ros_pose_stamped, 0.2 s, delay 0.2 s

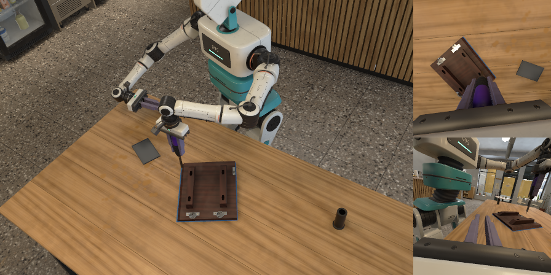R 400 -161 141, -50 87 -7, 87 50 0, 17. L 532 213 239, -1 -1 -100, 37 -93 0, 31. Base. Camera 974 1223 1479, -34 -59 -74, -80 59 -10
right_pose: {position: {x: 0.4003, y: -0.1612, z: 0.1414}, orientation: {x: -0.364, y: -0.633, z: -0.344, w: 0.590}}
right_gripper: {position: 0.0167}
left_pose: {position: {x: 0.5321, y: 0.2133, z: 0.2387}, orientation: {x: 0.982, y: 0.187, z: -0.003, w: 0.003}}
left_gripper: {position: 0.0312}
base: {forward: 0.0000, left: 0.0000, turn_left: 0.000}

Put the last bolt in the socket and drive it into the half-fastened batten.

right_pose: {position: {x: 0.4001, y: -0.1615, z: 0.1415}, orientation: {x: -0.364, y: -0.633, z: -0.343, w: 0.590}}
left_pose: {position: {x: 0.5704, y: 0.2954, z: 0.2267}, orientation: {x: 0.982, y: 0.187, z: -0.001, w: 0.001}}
left_gripper: {position: 0.0236}
